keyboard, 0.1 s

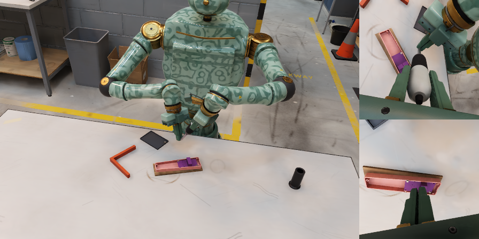R 39 869 1007, 22 92 -31, 81 0 59, 2. L 95 728 928, -28 87 41, 49 -23 84, 30. Base. Camera 1739, 3 61 79, 100 -5 0

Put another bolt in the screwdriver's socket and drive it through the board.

R> x2 L> w1 k1 e3 j1 x30
